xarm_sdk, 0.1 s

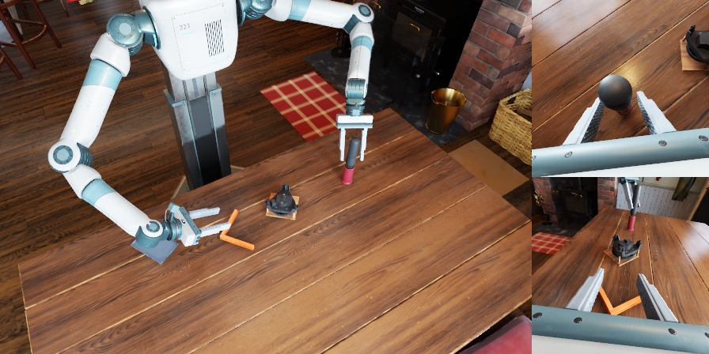R 563 -180 129, -8 90 -43, 100 8 -1, 64. L 561 379 139, 43 -25 -87, -50 -87 0, 64. Base. Camera 1318 -409 1220, -58 31 -75, 49 87 -2
right.set_servo_cartesian([562.8, -180.3, 129.3, -178.6, -64.8, 93.4])
right.set_gripper_position(424)
left.set_servo_cartesian([561.0, 379.4, 139.1, 180.0, -29.4, -29.9])
left.set_gripper_position(423)
base.move(0.0, 0.0, 0.0)

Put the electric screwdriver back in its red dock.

right.set_servo_cartesian([562.6, -180.2, 129.6, -178.4, -64.8, 93.3])
left.set_servo_cartesian([535.0, 393.9, 158.8, 180.0, -29.5, -30.0])
base.move(0.0, -0.1, 0.0)
